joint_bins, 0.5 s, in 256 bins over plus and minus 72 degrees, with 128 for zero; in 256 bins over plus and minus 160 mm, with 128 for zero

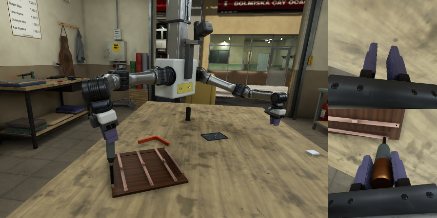R joints 100 86 -100 43 101 -96 63, 318 -819 970, 5 20 -98, 96 -27 0, 30. L joints 67 25 -63 61 64 -94 87, 663 227 844, 0 0 -100, -83 55 0, 20. Torso joints 273. Base. Camera 854 -1177 1235, -62 75 -25, 77 64 2

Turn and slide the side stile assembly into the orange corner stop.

123 121 131 121 117 119 48 0 128 128 128 128 128 128 128 54 128 128 128 128
